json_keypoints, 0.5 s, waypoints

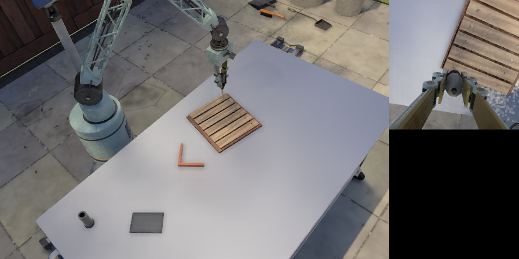R 717 -63 148, 0 -1 -100, -83 -56 0, 30. Base. Camera 367 -1346 1404, 8 62 -78, 96 -25 -10
{"arm": {"points": [717.0, -62.2, 267.8, 738.1, -49.2, 147.7, 696.3, -77.2, 147.9]}, "base": [0.0, 0.0, 0.000]}

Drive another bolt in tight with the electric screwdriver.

{"arm": {"points": [716.2, -61.8, 262.4, 731.0, -53.5, 142.3, 702.0, -72.9, 142.4]}}
